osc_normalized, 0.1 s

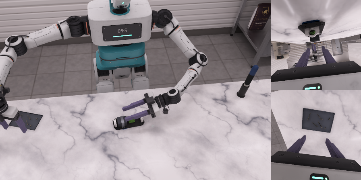R 456 -590 812, 0 0 -100, 36 93 0, 90. L 477 -32 841, 7 -96 -27, 100 7 2, 53. Base. Camera 1164 -101 1821, -65 11 -76, 16 99 0

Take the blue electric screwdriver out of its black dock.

[0.000, 0.000, 0.000, 0.000, 0.000, 0.000, -0.41, -0.015, 0.130, 0.016, 0.101, -0.017, 0.003, 0.02, 0.000, 0.000, 0.000]
